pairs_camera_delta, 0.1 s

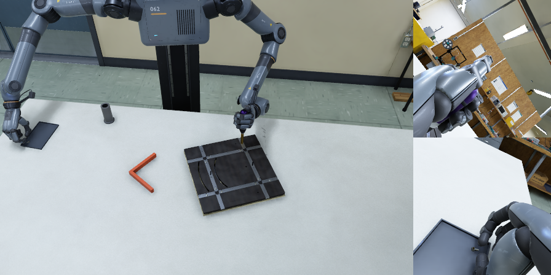R -760 6 1469, 24 71 66, -23 71 -67, 2, tips 17 33 108, 25 59 109, 6 44 75, -13 40 67. L 89 -82 1318, -92 7 -39, -37 -51 78, 0, tips 70 -94 79, 25 -46 84, 6 -35 72, -13 -37 72. Base. Camera 1087, 0 -69 -73

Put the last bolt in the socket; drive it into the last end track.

R: position x=+2 y=+5 z=-2 rotation rx=+0.0 ry=-1.7 rz=-1.8 grip=+1 thumb thumb_x=+0 thumb_y=-1 thumb_z=+0 index index_x=+0 index_y=+0 index_z=-1 middle middle_x=+0 middle_y=+0 middle_z=+0 ring ring_x=+0 ring_y=+0 ring_z=+0 | L: position x=+2 y=+4 z=+5 rotation rx=+1.1 ry=-0.8 rz=+0.3 thumb thumb_x=-3 thumb_y=-2 thumb_z=+0 index index_x=+0 index_y=+1 index_z=-3 middle middle_x=+0 middle_y=-2 middle_z=-4 ring ring_x=+0 ring_y=-1 ring_z=-5 | base forward=+0 left=+0 turn_left=+0.0
